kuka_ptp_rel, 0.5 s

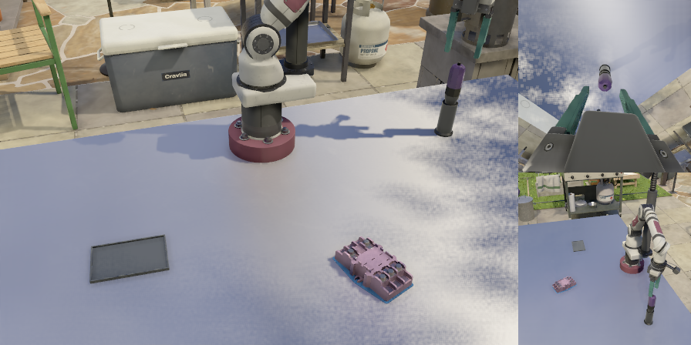R joints -80 37 66 -28 92 102, 82 477 234, 1 0 -100, -75 -66 0, 58. Camera 1089 -298 744, -78 21 -59, 27 96 -1

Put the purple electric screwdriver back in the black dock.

END
